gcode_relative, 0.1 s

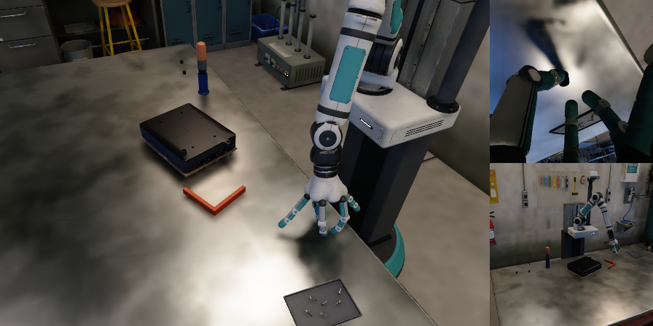R 401 310 32, 7 37 -93, 15 91 37, 32, tips 0 -27 149, 112 -36 129, 13 18 147, -13 18 147, -109 -35 132. Base. Camera 869 767 773, -34 -68 -65, -91 42 2

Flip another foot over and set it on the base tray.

G91 G1 X-0.5 Y-2.5 Z1.5 A0.0 B0.0 C0.0 S30.6
M100 (thumb) 0.0 2.8 -1.7
